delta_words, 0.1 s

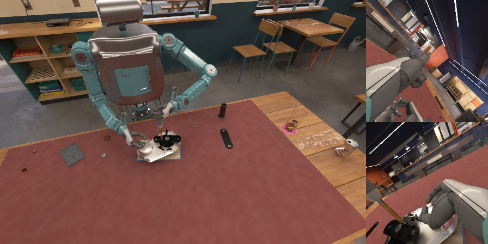R -195 745 584, 95 32 4, 4 1 -100, 5, tips 18 32 107, 18 61 108, 6 43 74. L -176 557 621, -99 -9 -13, -14 5 99, 0, tips 65 -95 79, 22 -40 74, 5 -39 73. Base. Camera 850, 0 71 70, 100 -1 0

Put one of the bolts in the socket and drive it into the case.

R right 0t500499500i500500500m500500500 L down 7 tipaway 0t499499500i500499495m500498494
